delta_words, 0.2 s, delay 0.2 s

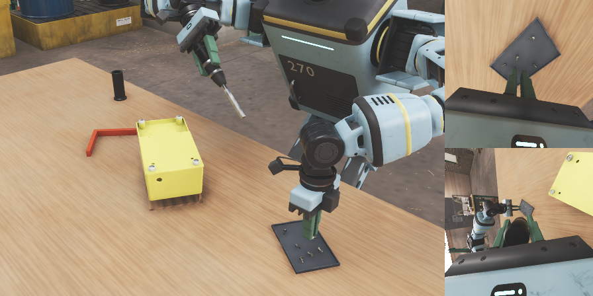R -29 340 949, 28 58 -76, -59 73 34, 33. L 182 600 686, 1 100 0, 66 -1 75, 8. Base. Camera 656, 0 51 86, 100 0 0

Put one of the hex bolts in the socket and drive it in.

R up 1 tipaway 0 close 33 L left 11 down 9 ccw 3 open 1 B500500500
